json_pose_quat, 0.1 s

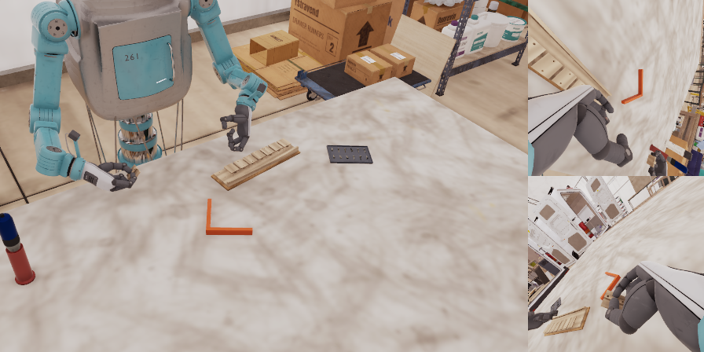R 473 -201 130, -2 97 -25, 98 -3 -20, 0, tips 18 36 106, 19 54 108, 7 45 63. L 469 100 143, 24 -97 5, -47 -7 88, 30, tips 15 -16 107, 16 -78 108, 7 -43 74. Base. Camera 1553 -586 1060, -61 47 -64, 58 82 6
{"right": {"position": [0.473, -0.201, 0.130], "rotation": [0.479, -0.607, -0.506, -0.382], "gripper": 0.000, "thumb": [0.018, 0.036, 0.106], "index": [0.019, 0.054, 0.108], "middle": [0.007, 0.045, 0.063]}, "left": {"position": [0.469, 0.100, 0.143], "rotation": [0.675, 0.684, -0.089, 0.260], "gripper": 0.030, "thumb": [0.015, -0.016, 0.107], "index": [0.016, -0.078, 0.108], "middle": [0.007, -0.043, 0.074]}, "base": [0.000, 0.000, 0.000]}

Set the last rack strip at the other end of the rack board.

{"right": {"position": [0.481, -0.152, 0.144], "rotation": [0.486, -0.534, -0.529, -0.446], "thumb": [0.018, 0.041, 0.104], "index": [0.020, 0.049, 0.106], "middle": [0.007, 0.044, 0.063]}, "left": {"position": [0.469, 0.087, 0.151], "rotation": [0.722, 0.649, -0.028, 0.239], "thumb": [0.015, -0.015, 0.107]}}
